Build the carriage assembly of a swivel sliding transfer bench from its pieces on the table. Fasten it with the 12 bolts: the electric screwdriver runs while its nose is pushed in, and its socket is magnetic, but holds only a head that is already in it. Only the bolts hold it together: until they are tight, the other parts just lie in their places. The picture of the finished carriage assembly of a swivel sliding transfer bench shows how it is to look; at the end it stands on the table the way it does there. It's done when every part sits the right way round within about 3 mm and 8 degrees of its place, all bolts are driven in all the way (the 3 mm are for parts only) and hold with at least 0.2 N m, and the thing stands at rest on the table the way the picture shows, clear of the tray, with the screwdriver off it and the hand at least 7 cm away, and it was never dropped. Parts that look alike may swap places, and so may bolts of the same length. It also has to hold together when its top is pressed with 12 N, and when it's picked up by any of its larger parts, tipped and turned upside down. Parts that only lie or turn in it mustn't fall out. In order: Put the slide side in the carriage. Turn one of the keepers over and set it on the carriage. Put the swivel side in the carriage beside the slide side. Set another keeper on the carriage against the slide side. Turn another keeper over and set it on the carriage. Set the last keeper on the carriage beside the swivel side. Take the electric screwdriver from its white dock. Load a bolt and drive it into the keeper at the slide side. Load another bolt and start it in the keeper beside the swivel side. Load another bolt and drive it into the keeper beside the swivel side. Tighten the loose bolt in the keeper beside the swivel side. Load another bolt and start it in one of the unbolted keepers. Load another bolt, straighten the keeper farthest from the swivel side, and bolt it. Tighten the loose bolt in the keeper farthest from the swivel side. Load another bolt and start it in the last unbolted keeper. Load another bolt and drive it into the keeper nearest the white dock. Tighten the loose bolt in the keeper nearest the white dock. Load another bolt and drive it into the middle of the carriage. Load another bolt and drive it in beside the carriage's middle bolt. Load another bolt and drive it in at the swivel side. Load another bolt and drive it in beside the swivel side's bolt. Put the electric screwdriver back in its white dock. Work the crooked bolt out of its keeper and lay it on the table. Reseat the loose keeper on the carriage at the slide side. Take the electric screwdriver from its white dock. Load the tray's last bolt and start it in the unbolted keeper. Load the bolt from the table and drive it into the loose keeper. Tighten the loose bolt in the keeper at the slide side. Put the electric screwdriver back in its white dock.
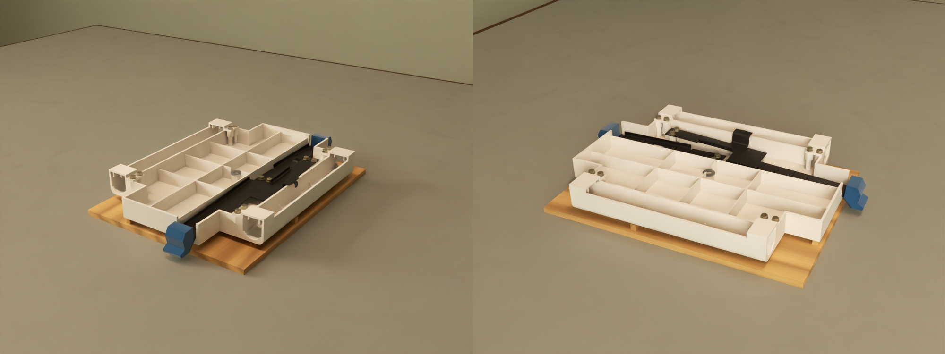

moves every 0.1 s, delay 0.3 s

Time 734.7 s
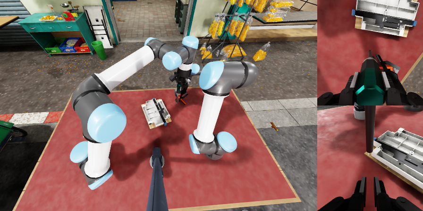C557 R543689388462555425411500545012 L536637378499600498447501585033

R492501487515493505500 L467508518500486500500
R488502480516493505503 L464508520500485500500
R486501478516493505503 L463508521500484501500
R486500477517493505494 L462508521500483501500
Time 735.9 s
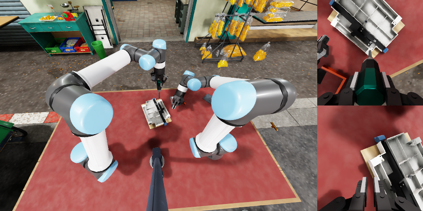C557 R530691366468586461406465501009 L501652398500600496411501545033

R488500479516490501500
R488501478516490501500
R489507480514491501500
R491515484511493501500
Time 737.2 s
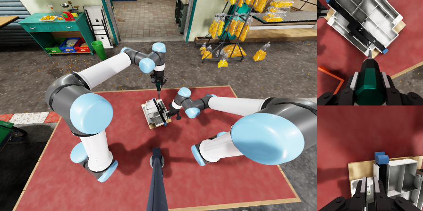C557 R521699351471595489411469465009 L501654398500600497411501545033

hold
hold
hold
hold
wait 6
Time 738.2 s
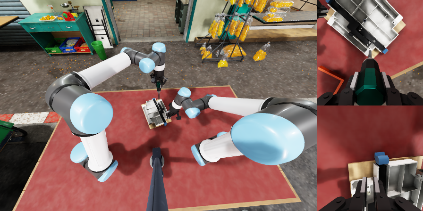C557 R521699351471595489411469465009 L501654398500600497411501545033

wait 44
R500504499 L500501499
R500511499 L500504498
R500517499 L499506497
R500521499 L499506497
R500519500 L500503498
R500513500 L500500499
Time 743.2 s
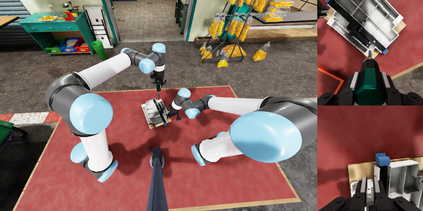C557 R521703350471595489411469465009 L501656398500600497411501545033

R500508500
R499506500
R499504500
hold
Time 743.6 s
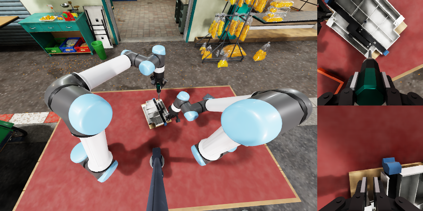C557 R521709350471595489411469465009 L501657397500600497411501545033

hold
hold
hold
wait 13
L500500500
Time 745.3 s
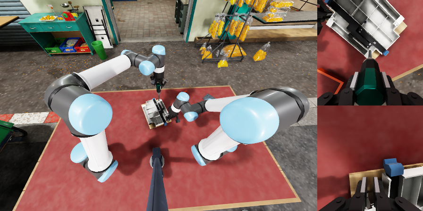C557 R521709350472595489411470465009 L500657397500600497411501545033

hold
L501501499
hold
L500500500
L499500500
L500501500
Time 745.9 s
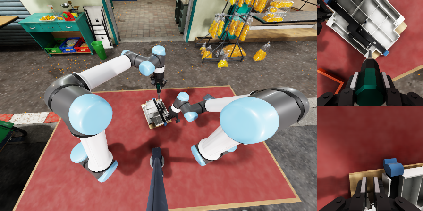C557 R521709350472595489411470465009 L501657397500600497411501545033

hold
L500500500
L500500501
L500501501
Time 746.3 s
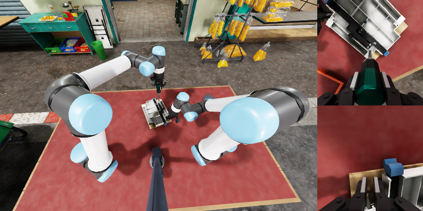C557 R521709350472595489411470465009 L501658397500600497411501545033

hold
L500500500
L500500500
L500501500
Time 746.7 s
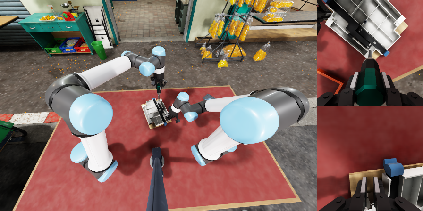C557 R521709350472595489411470465009 L501659397500600497411501545033

L501501500
hold
L500500500
hold
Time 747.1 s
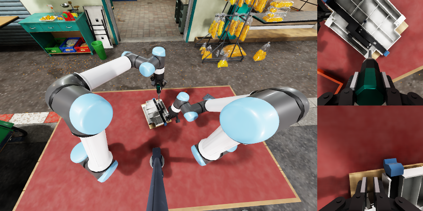C557 R521709350472595489411470465009 L501659397500600497411501545033

L499501501
L499501500
hold
L500502499
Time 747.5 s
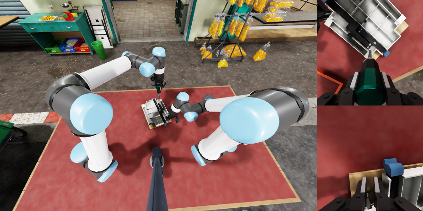C557 R521709350472595489411470465009 L501659397500600497411501545033

L501501499
L501501499
hold
L501501500
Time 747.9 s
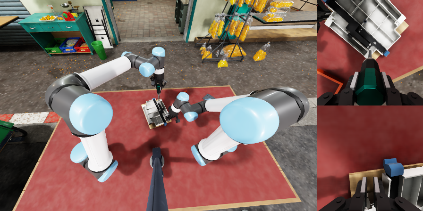C557 R521709350472595489411470465009 L501659397500600497411501545033

L500501501
hold
L499501501
L499501500
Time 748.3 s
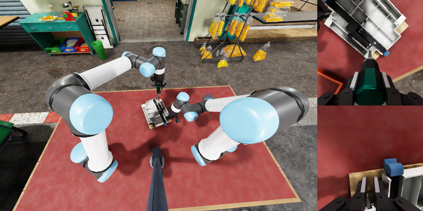C557 R521709350472595489411470465009 L501659397500600497411501545033

hold
hold
hold
hold
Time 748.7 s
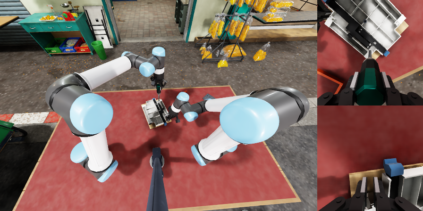C557 R521709350472595489411470465009 L501659397500600497411501545033

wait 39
L501501500
hold
hold
hold
hold
hold
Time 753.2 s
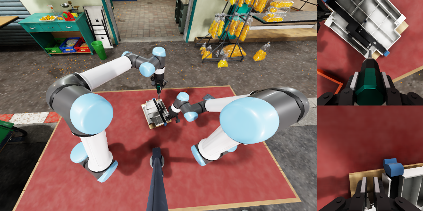C557 R521709350472595489411470465009 L501659397500600497411501545033

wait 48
L500502500
L500503500
L500503500
L500503500
L500504500
hold
hold
